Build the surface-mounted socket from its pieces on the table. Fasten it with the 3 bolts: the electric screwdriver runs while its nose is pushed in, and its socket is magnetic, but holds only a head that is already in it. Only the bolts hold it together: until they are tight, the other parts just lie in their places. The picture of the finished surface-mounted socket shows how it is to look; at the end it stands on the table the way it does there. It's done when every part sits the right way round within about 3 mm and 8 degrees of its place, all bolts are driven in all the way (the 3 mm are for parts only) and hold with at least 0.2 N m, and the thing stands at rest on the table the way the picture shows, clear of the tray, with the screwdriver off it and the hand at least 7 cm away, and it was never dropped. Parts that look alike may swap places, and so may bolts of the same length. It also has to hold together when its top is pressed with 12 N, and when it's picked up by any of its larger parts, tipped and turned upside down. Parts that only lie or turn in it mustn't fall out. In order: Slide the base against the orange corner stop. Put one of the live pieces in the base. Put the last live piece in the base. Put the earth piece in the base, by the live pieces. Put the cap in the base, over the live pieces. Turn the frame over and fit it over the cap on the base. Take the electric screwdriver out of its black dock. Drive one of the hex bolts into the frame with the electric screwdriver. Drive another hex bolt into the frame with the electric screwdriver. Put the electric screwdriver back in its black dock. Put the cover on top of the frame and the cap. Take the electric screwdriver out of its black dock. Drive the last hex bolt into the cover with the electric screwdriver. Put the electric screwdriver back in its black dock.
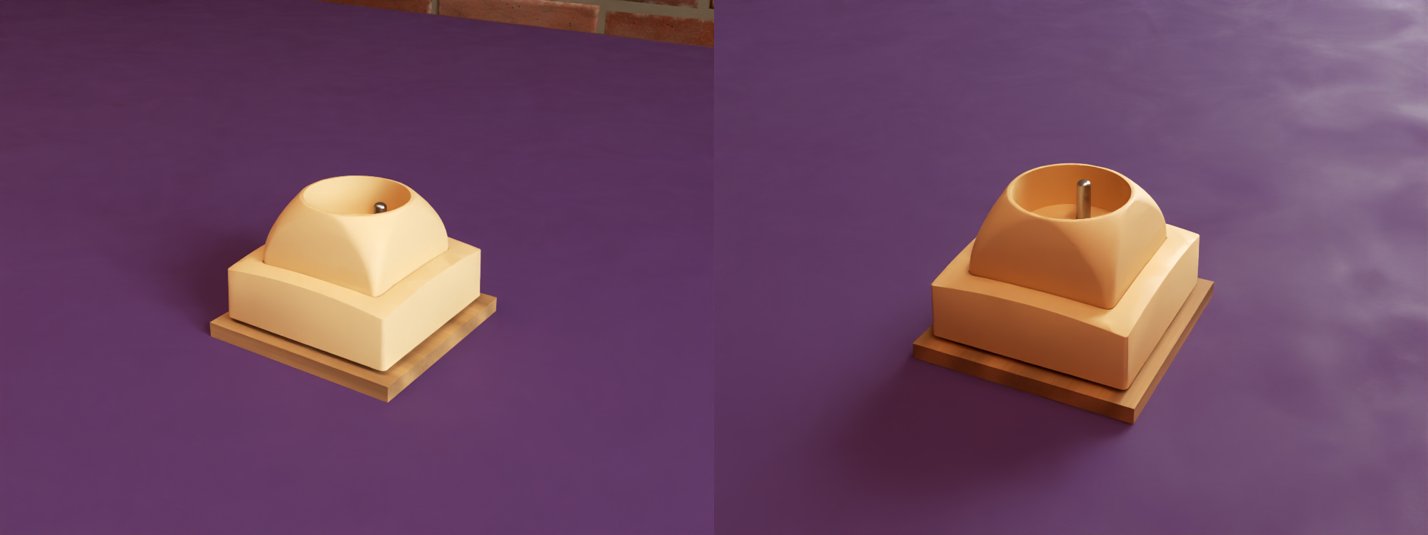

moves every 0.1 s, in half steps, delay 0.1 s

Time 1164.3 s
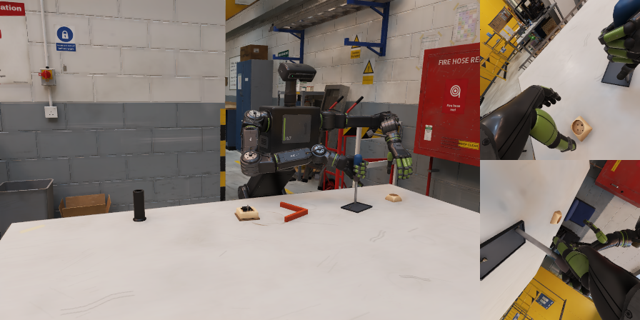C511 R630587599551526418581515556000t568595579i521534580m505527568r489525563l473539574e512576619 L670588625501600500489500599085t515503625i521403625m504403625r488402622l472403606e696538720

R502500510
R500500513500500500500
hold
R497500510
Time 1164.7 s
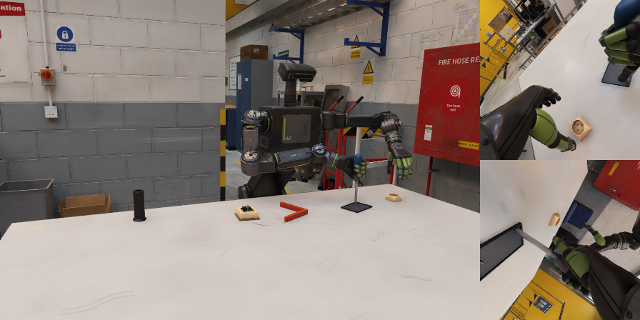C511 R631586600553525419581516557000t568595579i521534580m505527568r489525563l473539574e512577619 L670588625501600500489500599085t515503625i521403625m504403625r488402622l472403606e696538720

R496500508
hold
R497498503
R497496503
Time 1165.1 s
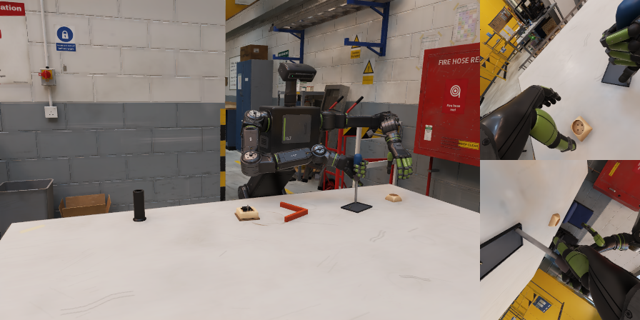C511 R631586601553524419581515557000t568595579i521534580m505527568r489525563l473539574e512577619 L670588625501600500489500599085t515503625i521403625m504403625r488402622l472403606e696538720

R496494501
R496490501
R496488501
R497488497504502500500
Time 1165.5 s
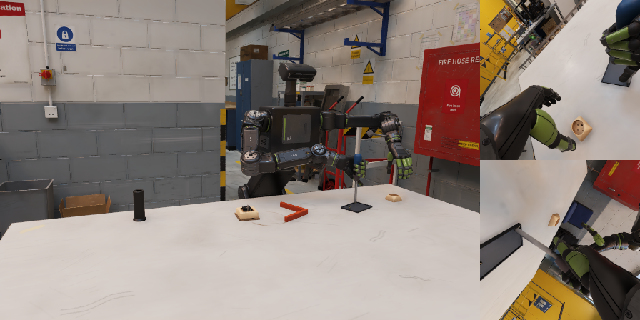C511 R630586601553525419581515557000t568595579i521534580m505527568r489525563l473539574e512577619 L670588625501600500489500599085t515503625i521403625m504403625r488402622l472403606e696538720

R497492491511506500500
R493496481517512500500
R489500476523516498500
R485504471527518498500
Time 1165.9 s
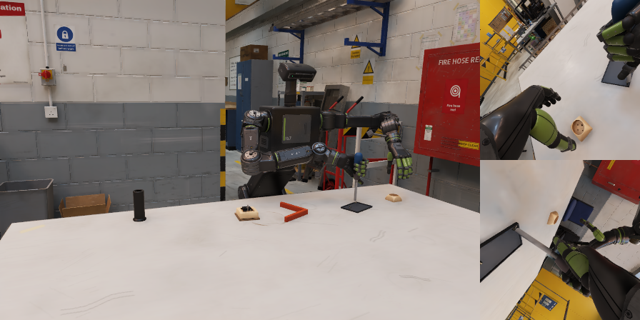C511 R629585598548533418584510553000t568595579i521534580m505527568r489525563l473539574e513576619 L670588625501600500489500599085t515503625i521403625m504403625r488402622l472403606e696538720

R484508470529520498500
R484510468529522498500
R483514470531520497500
R481516473531520497500
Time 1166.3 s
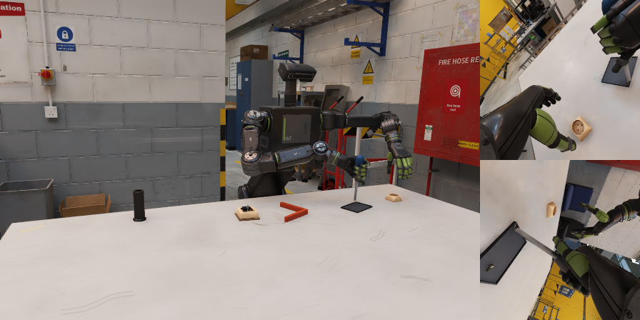C511 R626589591536549421591498541000t568595579i521534580m505527568r489525563l473539574e513577619 L670588625501600500489500599085t515503625i521403625m504403625r488402622l472403606e696538720

R479516473529522498500
R480518475530522500500
R482518479532520499500
R480520482531520497500
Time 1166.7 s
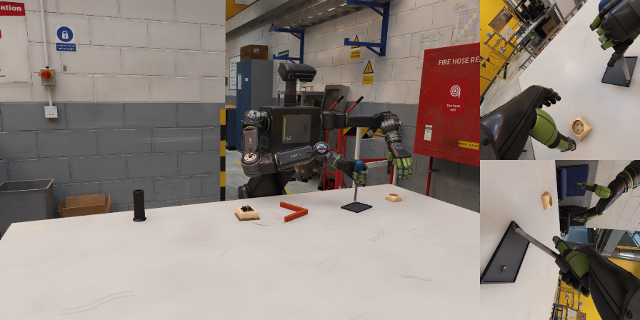C511 R622594585525566429596490524000t568595579i521534580m505527568r489525563l473539574e514579620 L670588625501600500489500599085t515503625i521403625m504403625r488402622l472403606e696538720

R479522484529520498500
R477524485529520498500
R478522487529520498500
R476522488529522498500
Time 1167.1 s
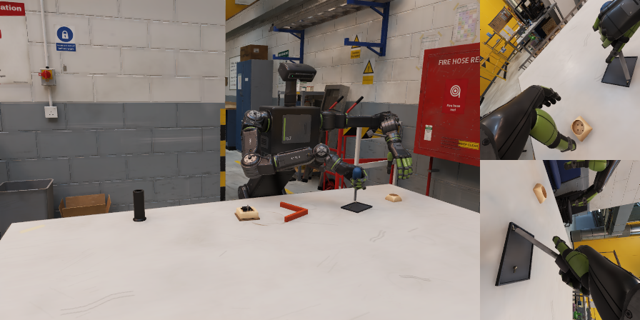C511 R617601582517580442599485507000t568595579i521534580m505527568r489525563l473539574e513580621 L670588625501600500489500599085t515503625i521403625m504403625r488402622l472403606e696538720

R478524491529522498500
R476526494529520498500
R475526496531520497500
R475524496531520497500
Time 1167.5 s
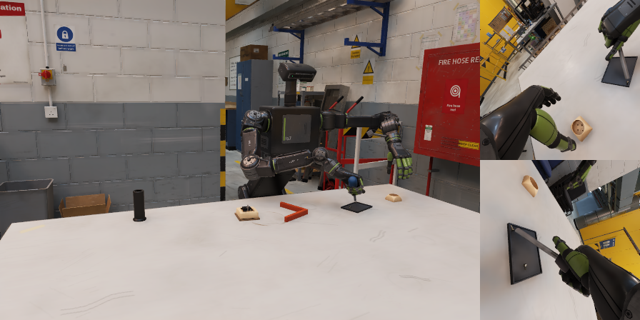C511 R613607581510591459598484488000t568595579i521534580m505527568r489525563l473539574e513583623 L670588625501600500489500599085t515503625i521403625m504403625r488402622l472403606e696538720

R477526500529520498500
R477524502527520498500
R479524506525518499500
R481522505521514499500
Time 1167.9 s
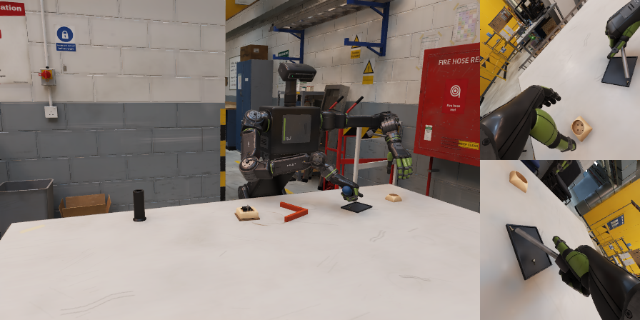C511 R608614581507597478594487470000t568595579i521534580m505527568r489525563l473539574e512585624 L670588625501600500489500599085t515503625i521403625m504403625r488402622l472403606e696538720

R487516505513508500500
R493510503506504500500
R496504501i500499495l500499496
R498500501i500499495
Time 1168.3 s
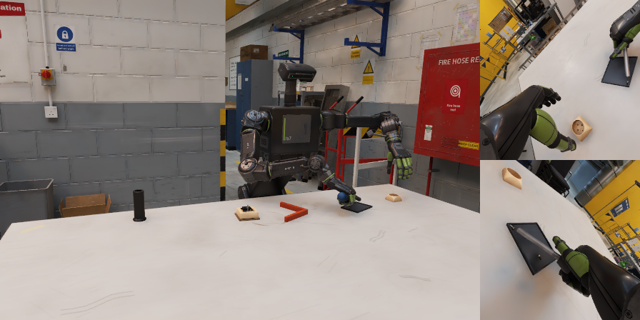C511 R606618582506599487592489463000t568595579i521534579m506527567r489525562l473540574e511586625 L670588625501600500489500599085t515503625i521403625m504403625r488402622l472403606e696538721

hold
Rr500502494
Ri500499495
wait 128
R501500504498500501500
R504504505496500501500
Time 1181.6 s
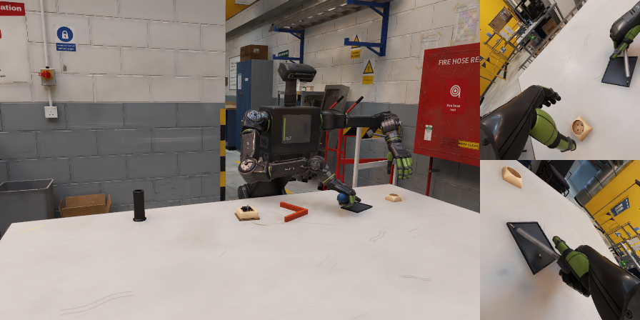C511 R606618582506599487592489463000t568595579i521533578m506527567r489525562l472539574e512586625 L670588625501600500489500599085t515503625i521403625m504403625r488402622l472403606e696538720

R502506506
R500504504
R498502507
R499500509i500499495
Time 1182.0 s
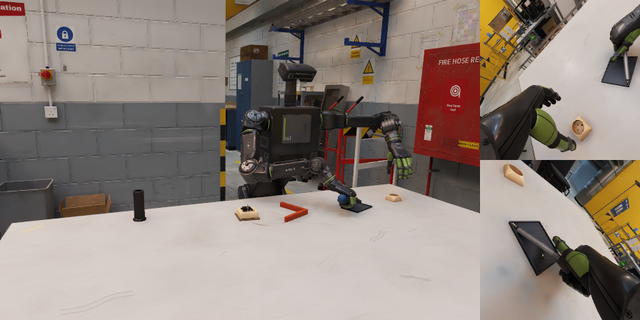C511 R607620583506599485592489464000t568595579i521533578m506527567r489525562l472539574e512587626 L670588625501600500489500599085t515503625i521403625m504403625r488402622l472403606e696538720

R500498511498500501500
R502500510
R503500509
R503502507
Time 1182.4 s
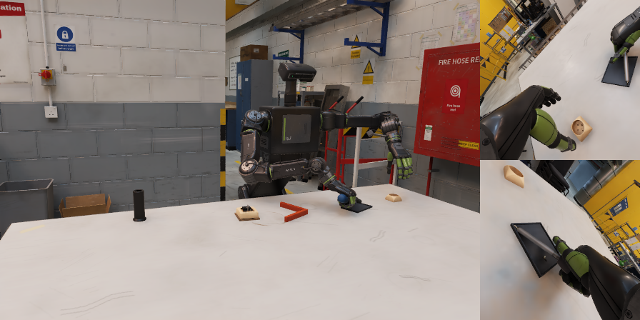C511 R607620584506599485592489463000t568595579i521533578m506527567r489525562l473539574e512588626 L670588625501600500489500599085t515503625i521403625m504403625r488402622l472403606e696538720

R501504508
R503504507
R503504509
R503502509
